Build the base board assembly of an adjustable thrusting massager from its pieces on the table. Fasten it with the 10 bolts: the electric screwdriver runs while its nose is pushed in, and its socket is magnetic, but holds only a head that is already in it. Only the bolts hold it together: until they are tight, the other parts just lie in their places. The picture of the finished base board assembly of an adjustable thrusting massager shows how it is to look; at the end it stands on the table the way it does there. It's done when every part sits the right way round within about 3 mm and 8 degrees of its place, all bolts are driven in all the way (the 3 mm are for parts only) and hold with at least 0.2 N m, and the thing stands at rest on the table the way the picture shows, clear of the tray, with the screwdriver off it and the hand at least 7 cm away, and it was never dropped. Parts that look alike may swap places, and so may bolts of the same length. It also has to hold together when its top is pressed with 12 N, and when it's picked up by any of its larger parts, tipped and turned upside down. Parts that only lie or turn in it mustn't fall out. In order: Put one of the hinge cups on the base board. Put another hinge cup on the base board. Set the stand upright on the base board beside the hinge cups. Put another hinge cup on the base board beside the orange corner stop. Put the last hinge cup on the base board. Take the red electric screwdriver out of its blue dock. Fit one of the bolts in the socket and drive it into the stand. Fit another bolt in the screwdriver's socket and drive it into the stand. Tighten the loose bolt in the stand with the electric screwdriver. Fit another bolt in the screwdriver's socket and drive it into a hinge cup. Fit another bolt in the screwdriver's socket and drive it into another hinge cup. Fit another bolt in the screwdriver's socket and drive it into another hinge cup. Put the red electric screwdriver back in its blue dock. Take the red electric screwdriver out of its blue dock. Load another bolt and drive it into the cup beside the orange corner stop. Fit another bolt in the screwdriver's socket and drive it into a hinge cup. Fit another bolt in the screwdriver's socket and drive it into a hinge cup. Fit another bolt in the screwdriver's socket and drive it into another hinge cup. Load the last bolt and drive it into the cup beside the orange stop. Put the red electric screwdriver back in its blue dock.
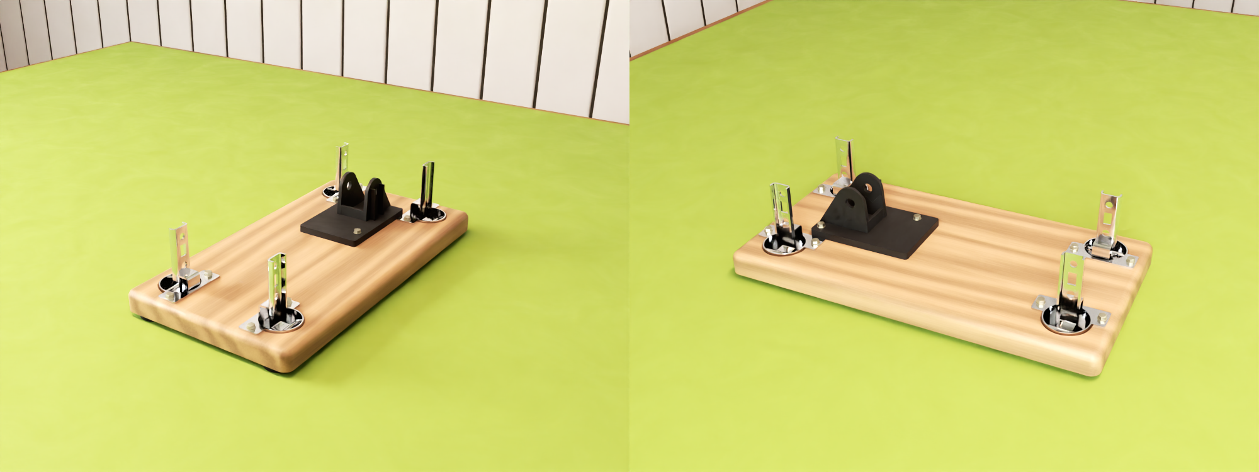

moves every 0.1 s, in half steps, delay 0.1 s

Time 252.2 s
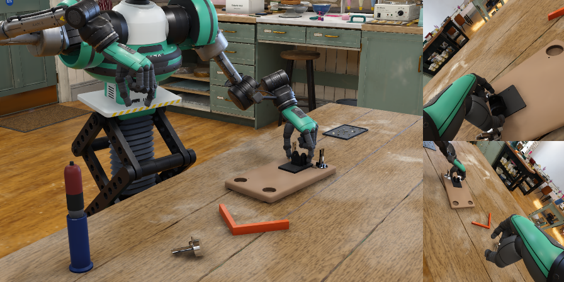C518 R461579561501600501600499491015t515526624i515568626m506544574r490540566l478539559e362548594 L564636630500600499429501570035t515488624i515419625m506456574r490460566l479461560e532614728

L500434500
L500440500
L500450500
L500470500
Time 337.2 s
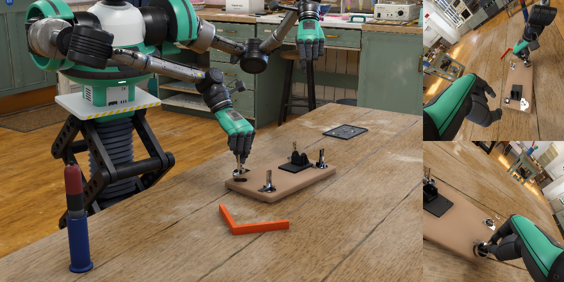C518 R522630604500600500569500427000t516540624i517549625m507545565r490542558l479541553e432553587 L568579655500600500510500600015t515474624i515431625m507457574r490459566l478461559e539584733

hold
hold
Rt501507498
hold
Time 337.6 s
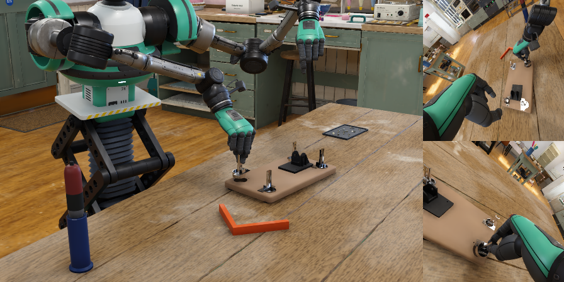C518 R522630604500600500569500427000t515540624i517549625m507545565r490542558l479541553e432553587 L568579655500600500510500600015t515474624i515431625m507457574r490459566l478461559e539584733

hold
R502502499504504502500
R502508496508508507500
R502512496509510508500
R502512499508510507500
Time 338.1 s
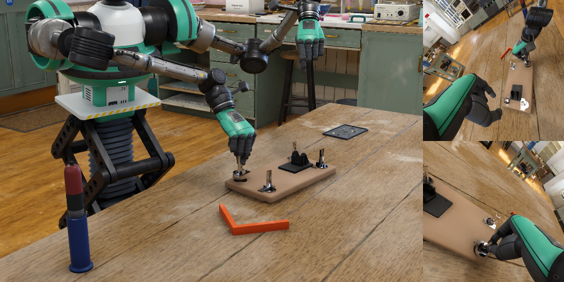C518 R522631604497600503566505425000t515540624i517549625m507545565r490542558l479541553e432554588 L568579655500600500510500600015t515474624i515431625m507457574r490459566l478461559e539584733

R502506499505506504500
hold
hold
hold
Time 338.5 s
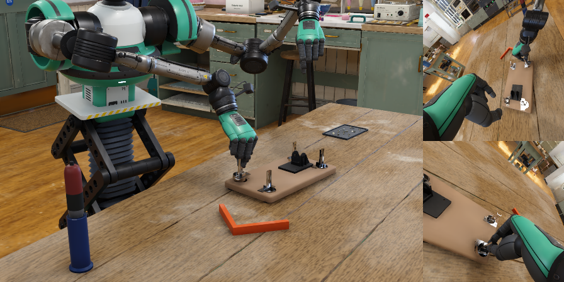C518 R522632604494600507563509423000t515540624i517549625m507545565r490542558l479541553e434555589 L568579655500600500510500600015t515474624i515431625m507457574r490459566l478461559e539584733

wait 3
R500500500
R500502500
R498504501
R499504503
R499504503
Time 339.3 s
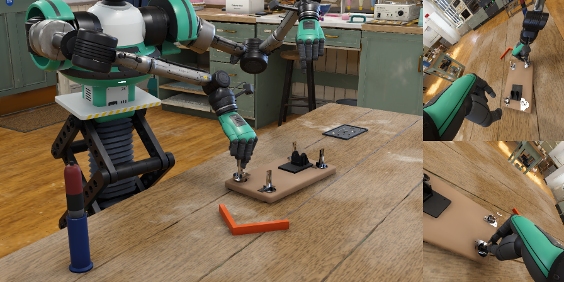C518 R522633604495600506563508423000t515540624i517549625m507545565r490542558l479541553e434555589 L568579655500600500510500600015t515474624i515431625m507457574r490459566l478461559e539584733

R500498500
hold
R499498498
hold
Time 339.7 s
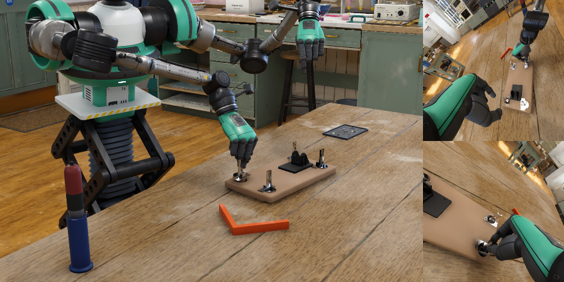C518 R523633604494600506563509423000t515540624i517549625m507545565r490542558l479541553e434556589 L568579655500600500510500600015t515474624i515431625m507457574r490459566l478461559e539584733

hold
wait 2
Ri501495498
R498502501
R498504501
